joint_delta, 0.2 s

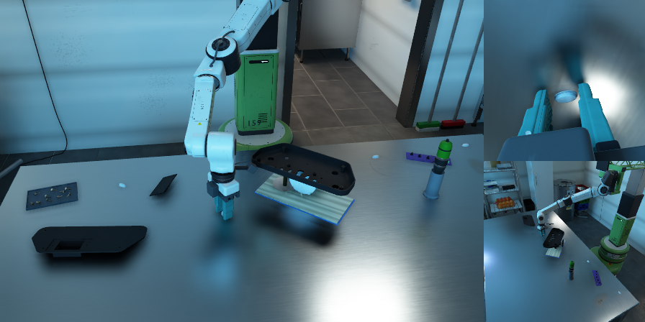R joints 46 66 -98 31 -96 66 -129, 885 -253 16, -1 0 -100, -89 -45 1, 31. Torso joints 495. Base. Camera 1875 -340 844, -83 12 -55, 14 99 0

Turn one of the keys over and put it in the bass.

R499498499498499498500500
